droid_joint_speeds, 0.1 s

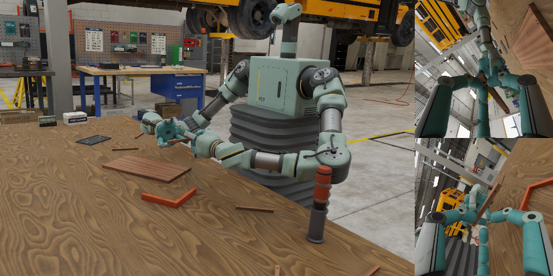R joints 31 27 -26 93 -85 79 -89, 488 -33 165, -1 100 -1, -3 -1 -100, 28, tips 0 -22 133, 19 11 132, -19 11 132. L joints 49 42 -67 103 -42 42 80, 455 -5 174, 0 -100 0, 0 0 -100, 6, tips 0 14 132, 7 -6 131, -7 -6 131. Torso joints 306. Base. Camera 1080 1015 502, -54 -80 -27, -83 55 4

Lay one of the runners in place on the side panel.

[0.01, 0.00, -0.01, -0.02, 0.00, 0.01, -0.01, 0.80, 0.000, 0.000, 0.000, 0.000, 0.000, 0.000, 0.000, 0.000, 0.000, -0.04, 0.00, 0.03, 0.01, 0.03, -0.03, -0.01, 1.00, 0.000, 0.000, 0.000, 0.000, 0.000, 0.000, 0.000, 0.000, 0.000, 0.000, 0.000, 0.000, 0.00]
